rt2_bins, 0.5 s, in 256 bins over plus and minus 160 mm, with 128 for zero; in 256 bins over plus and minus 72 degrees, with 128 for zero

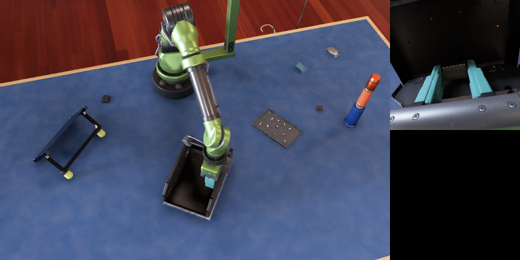R 456 13 65, 0 0 -100, -81 59 0, 43. Camera 962 -178 1086, -55 15 -82, 26 97 0

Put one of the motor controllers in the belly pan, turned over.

0 128 127 112 128 128 128 155
